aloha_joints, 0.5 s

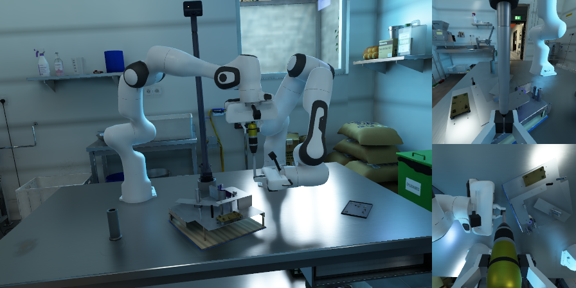R joints 30 17 29 94 -9 71 62, 418 172 368, 2 1 -100, 0 -100 -1, 34. L joints -53 29 47 147 70 74 18, 421 181 166, -9 -100 0, -100 9 0, 2. Camera 1630 -83 572, -98 9 -20, 10 99 -6
[-0.933, 0.508, 0.822, 2.564, 1.221, 1.290, 0.311, 0.03, 0.532, 0.290, 0.514, 1.637, -0.165, 1.241, 1.077, 0.43]

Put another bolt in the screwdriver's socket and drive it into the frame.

[-0.931, 0.509, 0.823, 2.564, 1.223, 1.289, 0.310, 0.17, 0.529, 0.288, 0.515, 1.639, -0.161, 1.242, 1.074, 0.31]
